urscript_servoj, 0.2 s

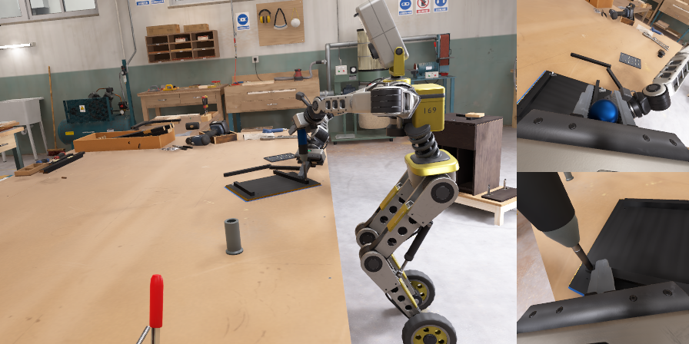R joints 73 18 -101 105 -150 34 51, 418 141 37, 36 74 -57, 90 -44 0, 0. L joints 121 73 -120 131 -89 25 8, 428 134 212, 51 -69 -51, -79 -61 3, 34. Torso joints 309. Base. Camera 317 1846 521, 15 -95 -26, -99 -13 -8
servoj([1.2784, 0.3108, -1.7572, 1.8288, -2.6266, 0.5930, 0.8957]) # right
rq_move(255) # right
servoj([2.1118, 1.2730, -2.1013, 2.2879, -1.5508, 0.4330, 0.1314]) # left
rq_move(176) # left
set_torso([0.309])
set_base([0.000, 0.000, 0.0000])

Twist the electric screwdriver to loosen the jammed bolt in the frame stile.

servoj([1.2753, 0.2935, -1.7899, 1.7952, -2.5933, 0.6017, 0.8863]) # right
servoj([2.1116, 1.2661, -2.1032, 2.2874, -1.5879, 0.4286, 0.1524]) # left
rq_move(139) # left
set_torso([0.308])
